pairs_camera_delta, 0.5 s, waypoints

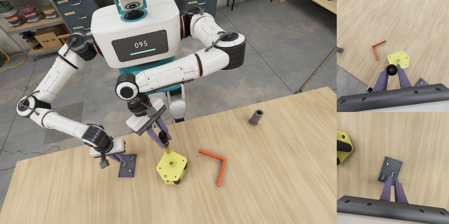R -229 226 772, 11 55 83, -98 19 0, 11. L -14 109 604, 39 70 60, -65 67 -36, 29. Base. Camera 799, -11 -55 -83

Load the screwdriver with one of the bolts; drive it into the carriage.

R: position x=+0 y=+0 z=+0 | L: position x=+0 y=+3 z=+4 rotation rx=-0.5 ry=-0.3 rz=+0.3 grip=-10 | base forward=+0 left=+0 turn_left=+0.0
